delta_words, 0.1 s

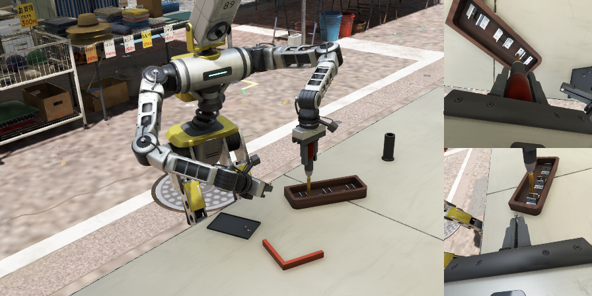R 98 836 1412, 63 51 58, 68 0 -73, 2. L 242 771 1475, 1 100 -1, -78 0 -63, 34. Base. Camera 930, -3 43 90, 100 6 0

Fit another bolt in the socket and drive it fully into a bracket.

R down 1 tipaway 0 open 2 L down 2 away 1 tipaway 0 close 10 B500500500
